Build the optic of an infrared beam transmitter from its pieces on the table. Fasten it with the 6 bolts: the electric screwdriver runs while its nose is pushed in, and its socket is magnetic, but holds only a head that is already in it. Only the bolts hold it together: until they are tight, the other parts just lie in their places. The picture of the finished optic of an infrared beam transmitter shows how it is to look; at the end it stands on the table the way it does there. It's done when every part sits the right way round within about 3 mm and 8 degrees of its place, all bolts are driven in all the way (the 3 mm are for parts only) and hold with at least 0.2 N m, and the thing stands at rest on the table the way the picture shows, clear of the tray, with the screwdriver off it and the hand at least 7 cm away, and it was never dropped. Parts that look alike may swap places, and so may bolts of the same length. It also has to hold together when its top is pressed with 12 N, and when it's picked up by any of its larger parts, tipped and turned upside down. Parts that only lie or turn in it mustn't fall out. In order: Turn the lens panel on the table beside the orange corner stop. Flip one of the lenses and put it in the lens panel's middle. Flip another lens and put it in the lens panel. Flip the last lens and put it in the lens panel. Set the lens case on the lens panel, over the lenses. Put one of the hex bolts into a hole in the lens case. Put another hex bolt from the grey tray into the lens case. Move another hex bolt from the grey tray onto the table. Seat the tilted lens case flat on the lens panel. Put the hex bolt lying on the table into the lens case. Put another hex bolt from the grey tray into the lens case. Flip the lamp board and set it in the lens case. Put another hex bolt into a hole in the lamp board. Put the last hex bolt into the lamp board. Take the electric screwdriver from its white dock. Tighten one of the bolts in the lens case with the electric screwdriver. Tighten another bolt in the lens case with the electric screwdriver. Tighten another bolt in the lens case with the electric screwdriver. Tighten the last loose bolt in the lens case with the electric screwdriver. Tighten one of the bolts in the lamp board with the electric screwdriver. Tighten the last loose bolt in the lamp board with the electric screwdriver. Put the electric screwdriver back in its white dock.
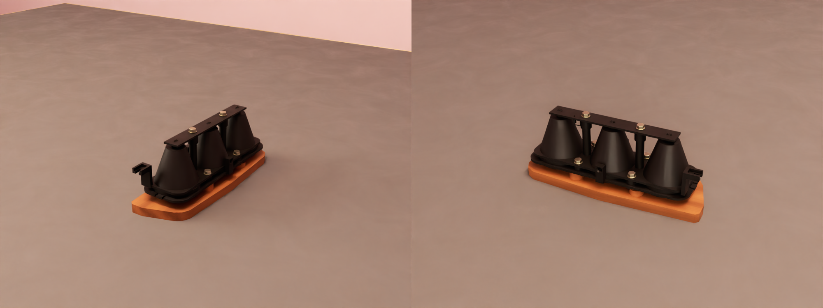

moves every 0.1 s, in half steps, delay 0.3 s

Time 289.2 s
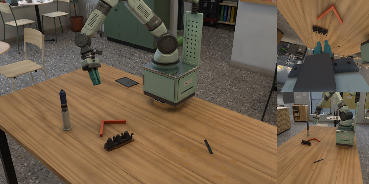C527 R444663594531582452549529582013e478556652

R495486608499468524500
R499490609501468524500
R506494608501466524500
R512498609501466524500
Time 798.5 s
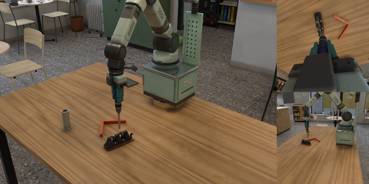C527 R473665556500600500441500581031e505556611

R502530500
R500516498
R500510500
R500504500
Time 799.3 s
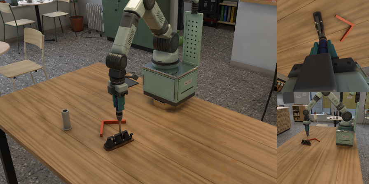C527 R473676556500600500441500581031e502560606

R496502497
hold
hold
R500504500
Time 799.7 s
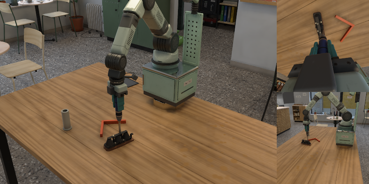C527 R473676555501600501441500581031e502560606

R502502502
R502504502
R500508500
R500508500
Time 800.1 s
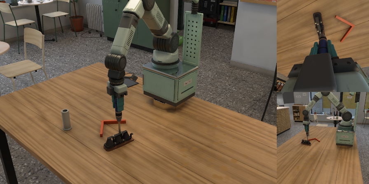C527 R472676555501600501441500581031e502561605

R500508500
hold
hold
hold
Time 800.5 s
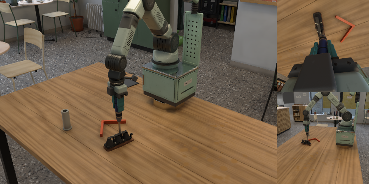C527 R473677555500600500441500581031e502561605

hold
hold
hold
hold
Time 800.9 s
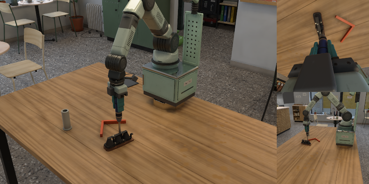C527 R473677555500600500441500581031e502561605

hold
hold
hold
hold
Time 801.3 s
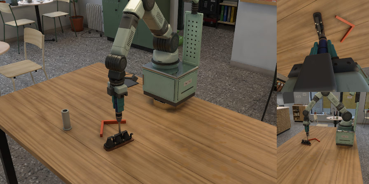C527 R473677555500600500441500581031e502561605

hold
R500506502
R500508502
R500510500
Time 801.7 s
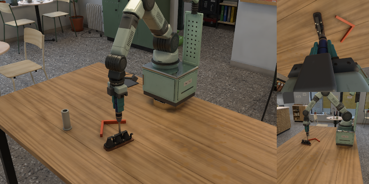C527 R473677555500600500441500581031e502561605

R500512500500500500500
R500514500
R500514502
R500516500
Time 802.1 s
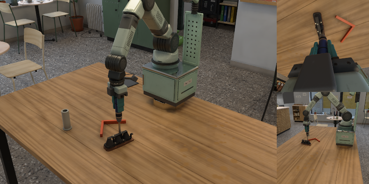C527 R473678555500600500441500581031e501561605

hold
R500518500
hold
R500518502
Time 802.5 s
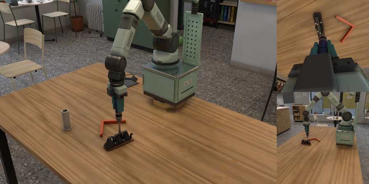C527 R472678555501600500441500581031e501561605

hold
hold
hold
hold
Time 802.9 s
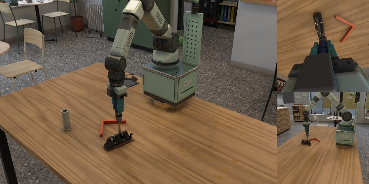C527 R472678555501600501441500581031e501562605

hold
hold
hold
hold
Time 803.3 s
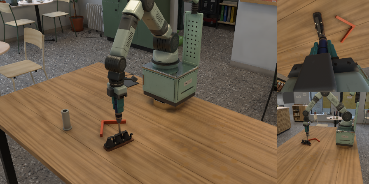C527 R472678555501600500441500581031e501562605

hold
hold
hold
hold
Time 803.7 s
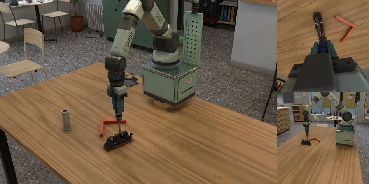C527 R472678555501600500441500580031e501562605

hold
hold
hold
hold
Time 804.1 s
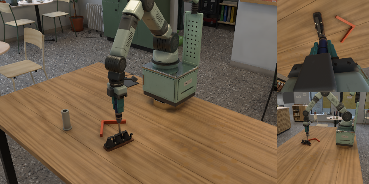C527 R472678555501600500441500581031e501562605

hold
hold
hold
hold
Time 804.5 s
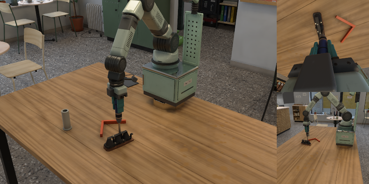C527 R472678555501600500441500581031e501562605

hold
hold
hold
hold
hold
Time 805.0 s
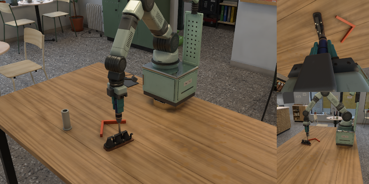C527 R472678555501600500441500581031e501562605

hold
hold
hold
hold
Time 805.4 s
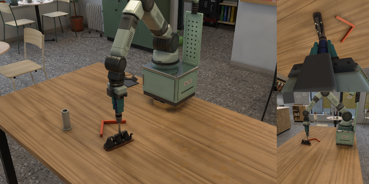C527 R472678555501600500441500581031e501562605

hold
hold
hold
hold
hold
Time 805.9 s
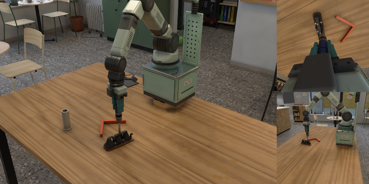C527 R472678555501600500441500581031e501562605

hold
hold
hold
hold
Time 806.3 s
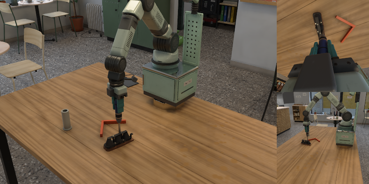C527 R472678555501600500441500581031e501562605

hold
hold
hold
hold
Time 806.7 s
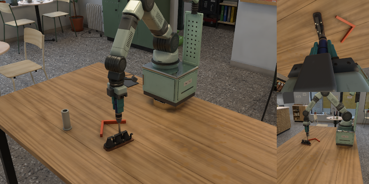C527 R472678555501600500441500581031e501562605

hold
hold
hold
hold
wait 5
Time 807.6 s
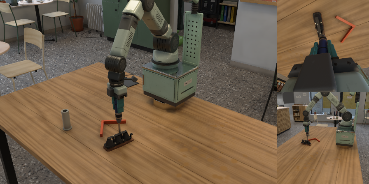C527 R472678555501600500441500581031e501562605

hold
hold
hold
hold
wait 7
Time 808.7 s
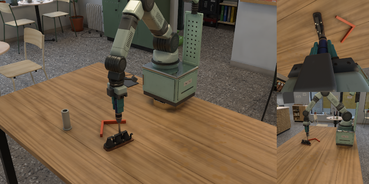C527 R472678555501600500441500581031e501562605

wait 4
R502512500
R502508502
R502502502
R496498497503500496500
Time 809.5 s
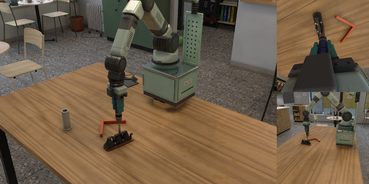C527 R472678555501600500441500581031e501562605

R489498492507500491500
R480500485512500485500
R472504480515500480500
R465506475517500476500
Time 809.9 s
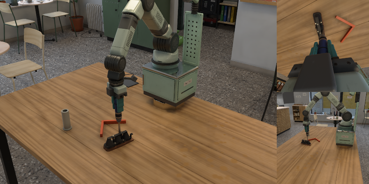C527 R472677555502600501441500581031e501561605

R461508473518500474500
R464512471517500476500
R465516473515500478500
R469514476513500480500
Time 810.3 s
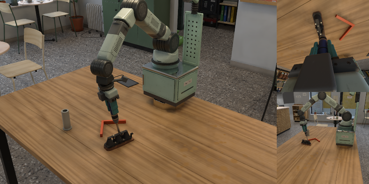C527 R467678551515598512441500581031e492571600

R474512480510502483500
R485506488507502491500
R495500495
R498494500500500498500
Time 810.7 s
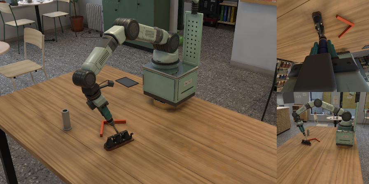C527 R459681546534591525440500580031e483592593

R495490505
R493490509
R492492511
R495494507
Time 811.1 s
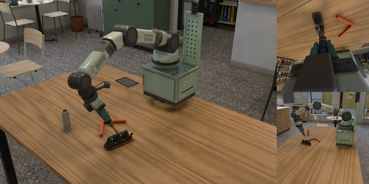C527 R458681545537589527441500581031e481599591

R497496504
hold
hold
hold
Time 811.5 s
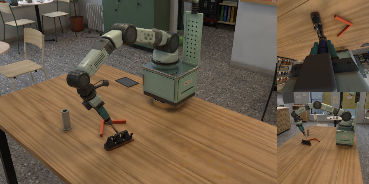C527 R457679546537589527441500581031e480597592

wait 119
R500496502
R505486505497500504500
R511474508493500509500
R520456513487500518500
R528444520485500522500
R530444514483498524500
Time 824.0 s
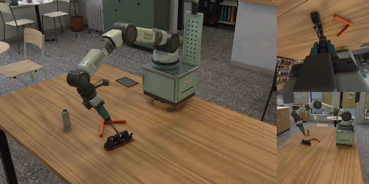C527 R457679547536589526441500581031e480595593

R528454504483500524500
R524470489483500522500
R519482476483500520500
R516494472485500518500
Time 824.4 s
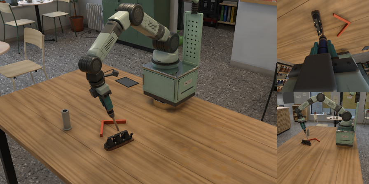C527 R461670550525595518441500581031e489574600

R514496470488500517500
R509496479492500513500
R506498487495500509500
R503498494
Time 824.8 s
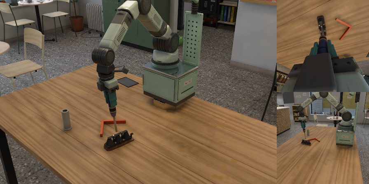C527 R466665546507600505441501581031e498564604

R503498496498500500500
hold
R500498500
hold
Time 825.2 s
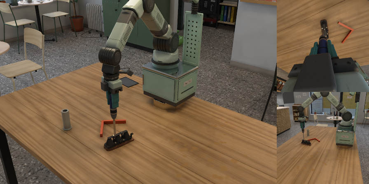C527 R468665543500600501441500581031e501563603

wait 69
R500500500
R500510498
R500524498
R500536498
R500542498
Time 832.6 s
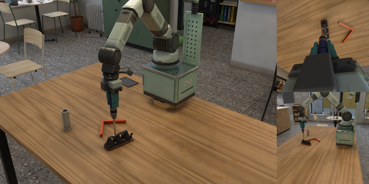C527 R468665543501600500441501581031e501563603

R502536498e487516490
R502524498
R500512500
R500506500
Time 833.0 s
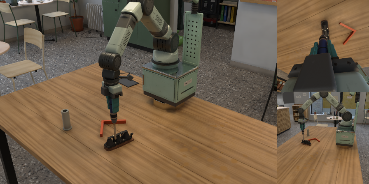C527 R468671543501600500441501581031e500566601

R500504500
R498502500
R498502502
R496502503
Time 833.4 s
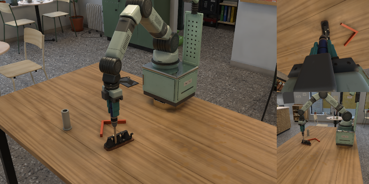C527 R468676542501600500441501581031e498568600

R496502503
R497502504
hold
hold
